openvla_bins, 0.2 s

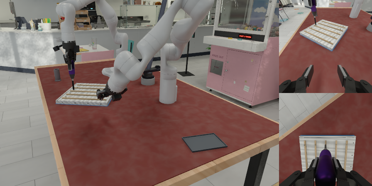R -407 -163 1248, -2 93 36, 10 -35 93, 35. L -146 14 981, -36 35 86, 88 -17 44, 60. Camera 489, 0 -93 -36

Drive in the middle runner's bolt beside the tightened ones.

128 127 129 128 128 128 1 128 128 128 128 128 128 180
